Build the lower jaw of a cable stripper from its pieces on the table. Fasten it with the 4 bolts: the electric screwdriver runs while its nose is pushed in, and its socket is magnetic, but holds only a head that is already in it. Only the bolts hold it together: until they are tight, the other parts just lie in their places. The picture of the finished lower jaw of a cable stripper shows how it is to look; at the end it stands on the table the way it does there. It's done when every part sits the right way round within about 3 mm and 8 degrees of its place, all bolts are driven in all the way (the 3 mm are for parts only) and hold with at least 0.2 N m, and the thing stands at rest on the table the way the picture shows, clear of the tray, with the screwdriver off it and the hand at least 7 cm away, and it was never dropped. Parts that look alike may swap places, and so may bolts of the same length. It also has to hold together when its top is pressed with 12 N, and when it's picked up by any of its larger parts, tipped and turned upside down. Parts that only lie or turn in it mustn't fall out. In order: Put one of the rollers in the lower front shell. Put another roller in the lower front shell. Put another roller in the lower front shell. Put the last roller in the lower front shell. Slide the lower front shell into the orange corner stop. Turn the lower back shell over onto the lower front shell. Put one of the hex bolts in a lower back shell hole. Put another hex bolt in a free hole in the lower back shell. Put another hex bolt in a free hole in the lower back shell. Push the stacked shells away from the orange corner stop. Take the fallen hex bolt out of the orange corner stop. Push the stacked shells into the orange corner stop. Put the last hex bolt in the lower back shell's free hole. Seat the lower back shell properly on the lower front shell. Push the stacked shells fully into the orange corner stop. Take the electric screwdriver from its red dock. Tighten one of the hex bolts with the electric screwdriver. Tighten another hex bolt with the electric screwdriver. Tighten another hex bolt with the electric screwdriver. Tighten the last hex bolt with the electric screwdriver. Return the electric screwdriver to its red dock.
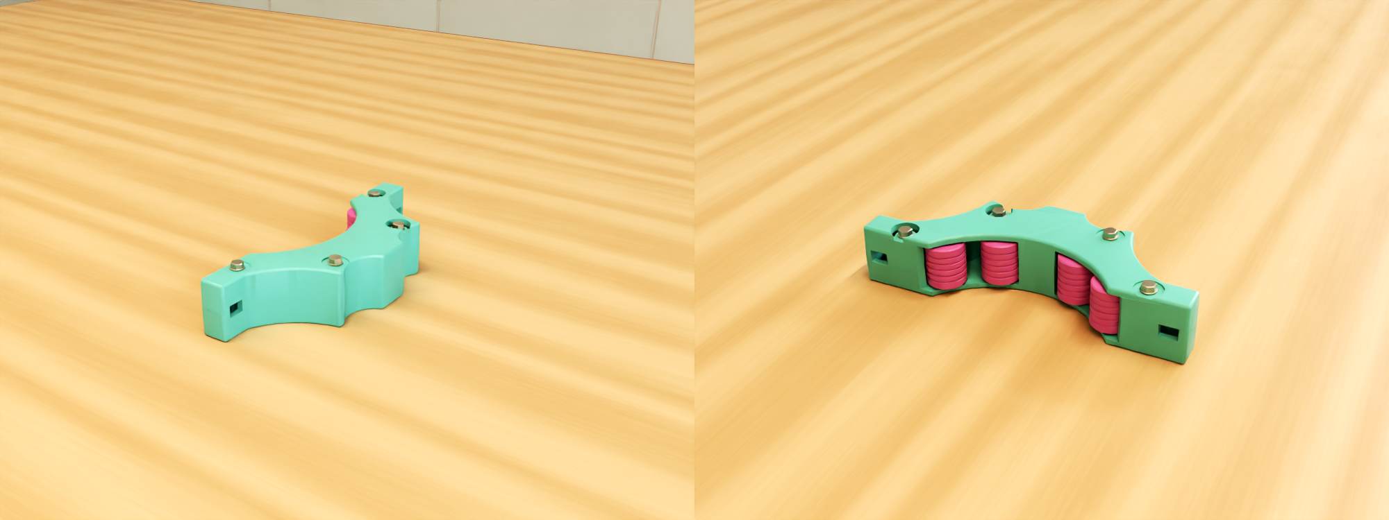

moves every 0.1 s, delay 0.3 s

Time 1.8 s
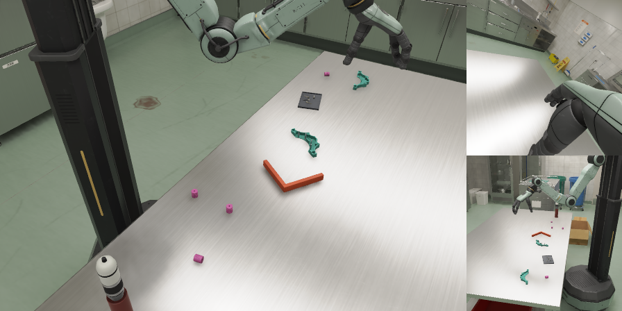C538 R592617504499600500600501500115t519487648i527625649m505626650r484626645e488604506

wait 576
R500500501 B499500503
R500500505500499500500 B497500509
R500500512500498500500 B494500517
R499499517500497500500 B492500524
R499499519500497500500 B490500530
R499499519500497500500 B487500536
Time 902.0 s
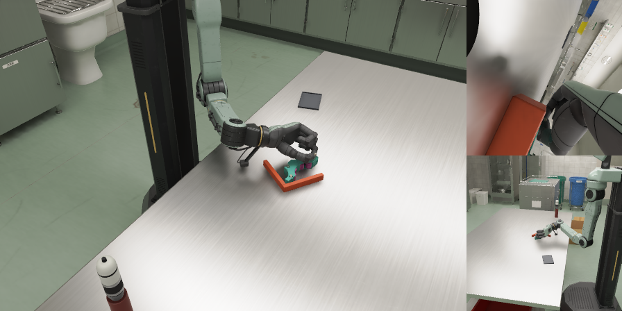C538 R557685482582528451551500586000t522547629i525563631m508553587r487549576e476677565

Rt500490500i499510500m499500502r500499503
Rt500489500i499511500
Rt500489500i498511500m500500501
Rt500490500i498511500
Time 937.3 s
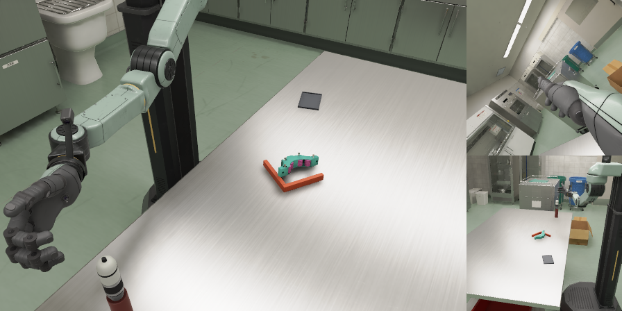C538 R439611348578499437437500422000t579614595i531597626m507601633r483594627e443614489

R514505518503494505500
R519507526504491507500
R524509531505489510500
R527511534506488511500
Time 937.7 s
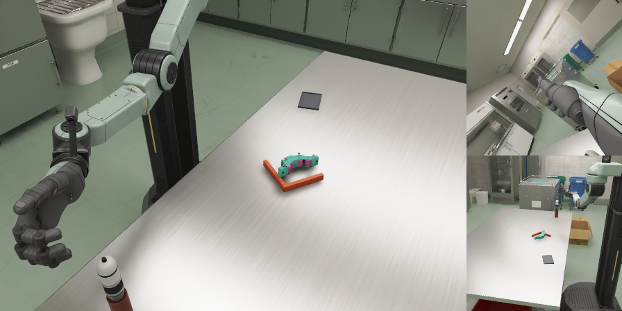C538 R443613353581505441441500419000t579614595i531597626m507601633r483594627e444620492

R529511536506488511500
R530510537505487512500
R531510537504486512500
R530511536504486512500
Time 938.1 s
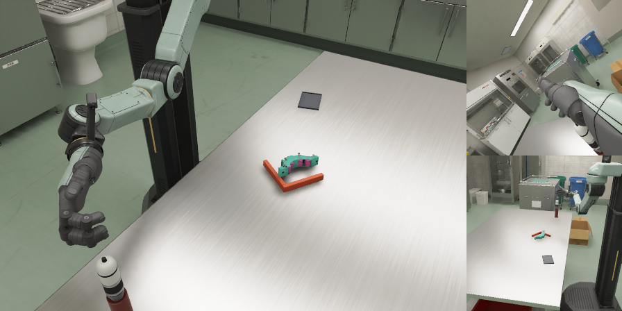C538 R455618368587522455454499411000t579614595i531597626m507601633r483594627e447631500

R530512536503487512500
R530512536502487512500
R531514537502486513500
R531514536502486513500
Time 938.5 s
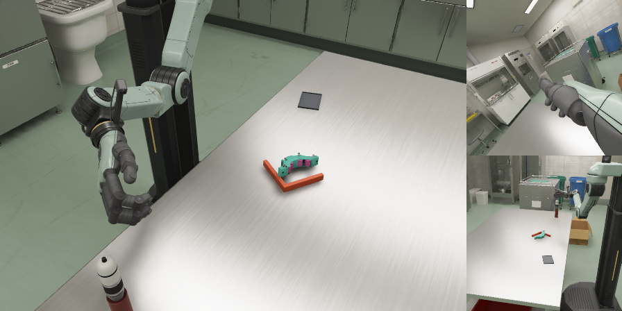C538 R468624385587541473471497404000t579614595i531597626m507601633r483594627e451639506

R531514536501487513500
R532514536501487513500
R533513538500487513500
R533512539499487512500
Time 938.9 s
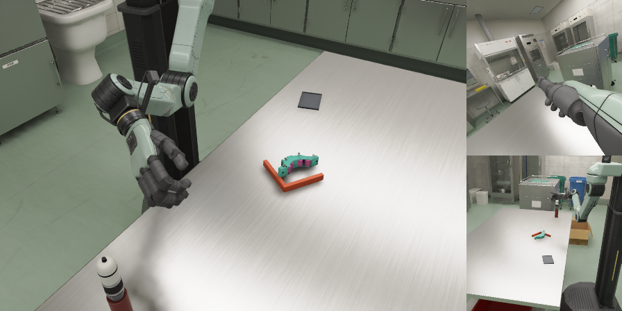C538 R481631402581558489490495401000t579614595i531597626m507601633r483594627e456645512

R532513538499487512500
R532513537499487513500
R532512537498487513500
R533511537497487512500
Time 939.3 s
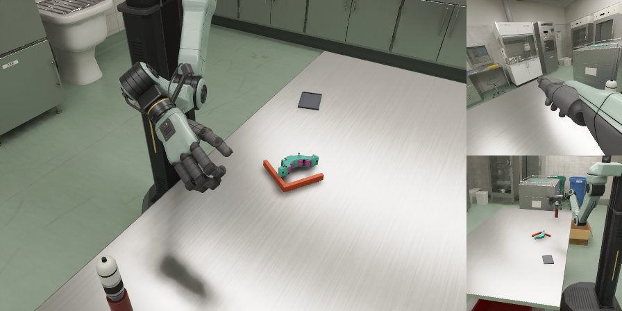C538 R494638419569572501508494401000t579614595i531597626m507601633r483594627e462650518

R533511538497487512500
R532512538496487512500
R531513538495488511500
R532513539495488511500
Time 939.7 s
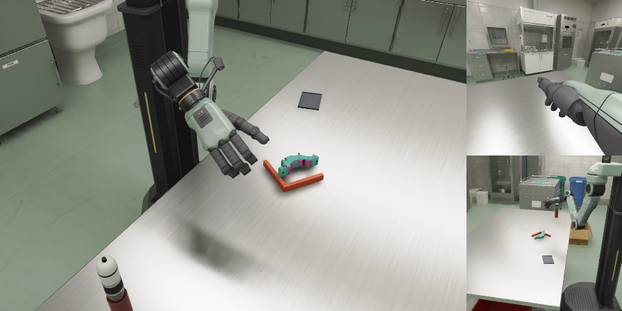C538 R507644436553585509527493404000t579614595i531597626m507601633r483594627e470655525

R532514539495488511500
R531514537495489511500
R528512533495490509500
R523510528495491507500
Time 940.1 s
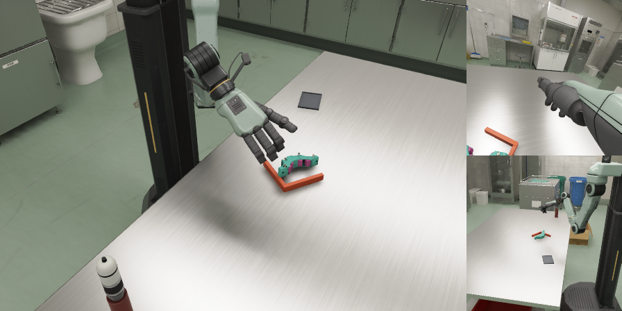C538 R520650453535593509545491411000t579614595i531597626m507601633r483594627e477660536

R516507520496493505500
R510504512498496503500
R504502505
hold
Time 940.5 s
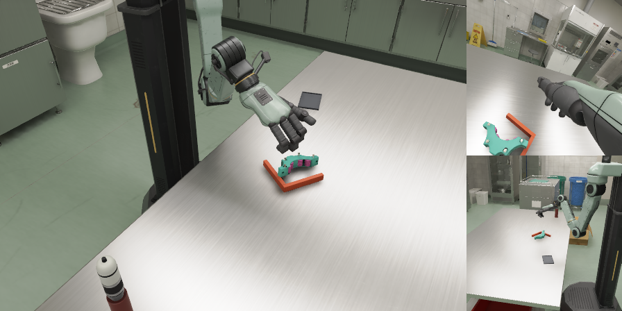C538 R530655466523597505557491418000t579614595i531597626m507601633r483594627e480663545

R500500500
hold
hold
hold
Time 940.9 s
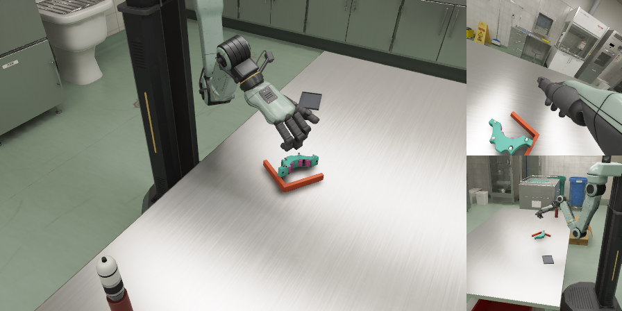C538 R531656467522597505558491419000t579614595i531597626m507601633r483594627e481663546

Rt504495503i499502504m500498500
Rt514468522i496509516m499488495r500492498
Rt502432543i493520522m500466481r501473487
Rt464404548i492523515m501459468r503461468
Rt430409529i494511506m501470469r503468464
Rt446443509r502484473
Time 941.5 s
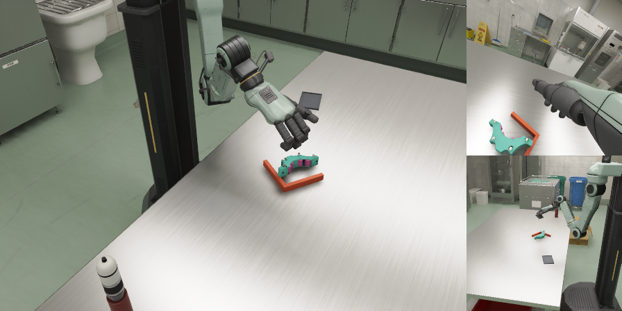C538 R531656467522597505558491419000t592580620i526610644m506584625r483581622e481663546

Rt469473497i498502500m501497492
Rt488490497m501498494r501499493
Rr501499495
hold
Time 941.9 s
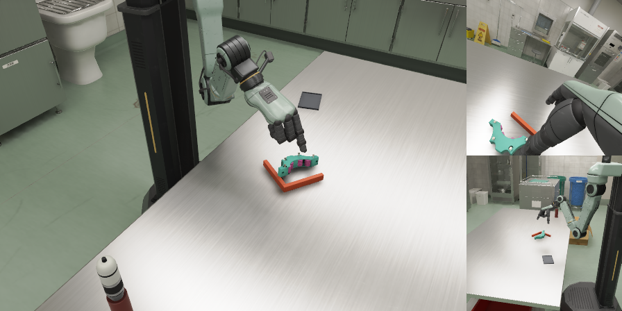C538 R531656467522597505558491419076t528493650i520622650m507554595r486550586e481663546

hold
R500501500
R500503500t500502501i500497501
R501506501t500506501i500494501
R501508501t500509501i500491501
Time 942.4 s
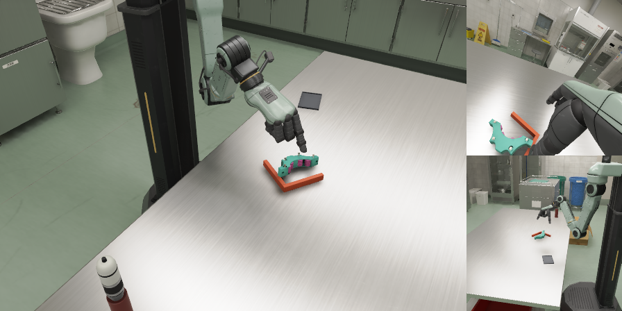C538 R531656467522597505558491419082t519487647i520624649m508553590r487548580e481663546

R500509501t500511501i500491500
R500510500t500509501i500491500
R500511501i500490500
R500510501t500503498i500490500
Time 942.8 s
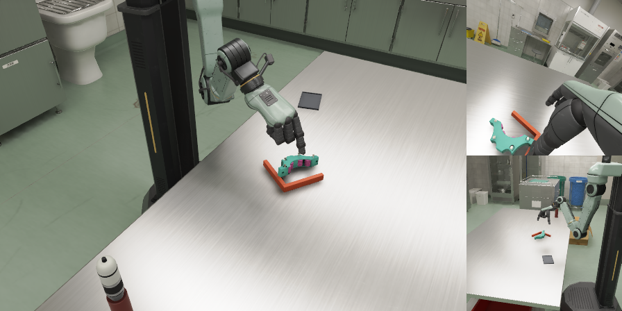C538 R531659467522597505558491419071t519493648i520615650m508553590r487548580e480664549

R500509501t500503498i500490500
R501510501t500506499i500490500
R501511502t500508500i500489500
R501511502t500510500i500489500
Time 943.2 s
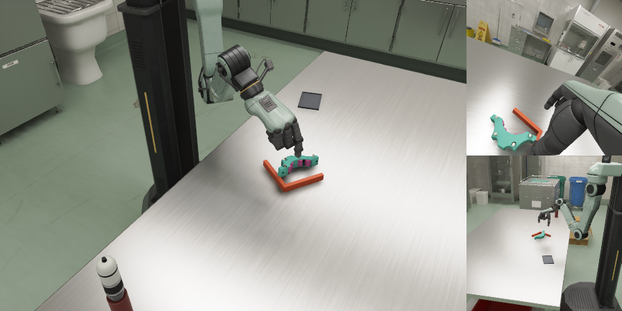C538 R531663467522597505558491419055t519503649i520602650m508553590r487548580e479665552

R501510501t500511500i500489500
R500510501t500511500i500490500
R500510501t500511500i500494500
R500511500t500511500i501494500
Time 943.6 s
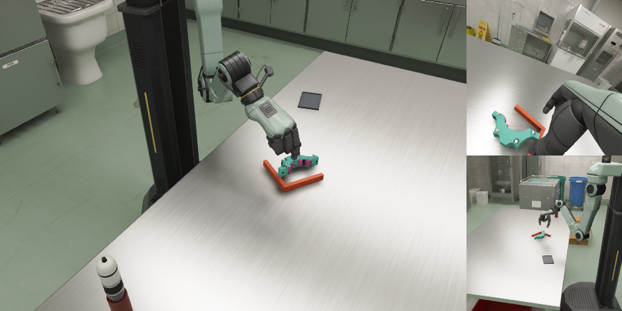C538 R531668468522597505558491419038t519513649i520588650m508553590r487548580e479666555

R500511501500499500500t500511500
R500511501t500510500
R500511501t501503499i501494498m500500499
R500510501t501511497i502486496m500500496r500500497
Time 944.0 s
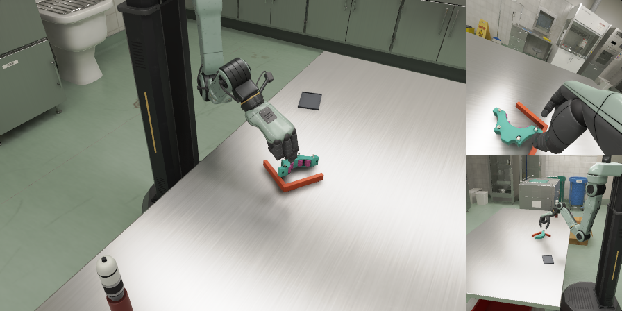C538 R531673468522597505558491419019t519527649i520579650m508553590r487548580e478666558

R501508500t502518495i503481494r500500496
R501505500t501517495i502485495m500500496
R500502500t499491503i498514504m500499500r500500499
Rt499489504i497517505m500500504r500500504
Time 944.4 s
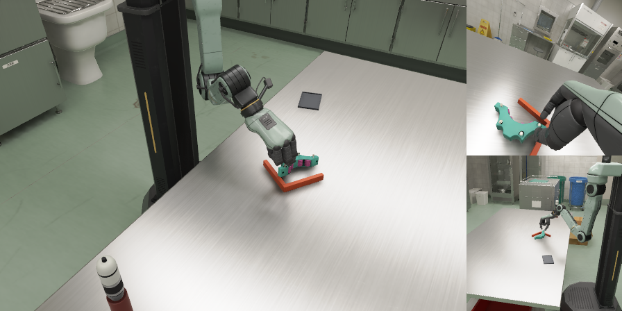C538 R531677469522597505559491419002t520538647i522567647m508553587r487548578e477666560

Rm500500503
Rm500500502
hold
hold
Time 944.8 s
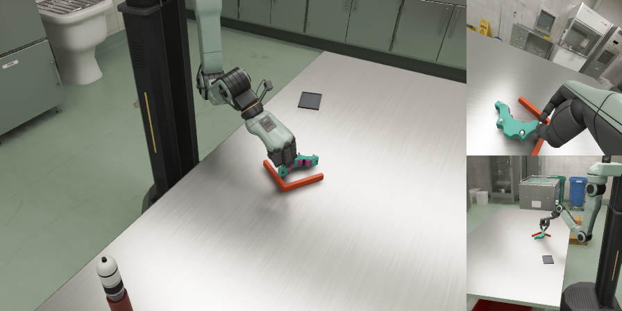C538 R532678469522597505559491419007t520537648i521575650m508552588r487548578e477666561

hold
hold
hold
hold
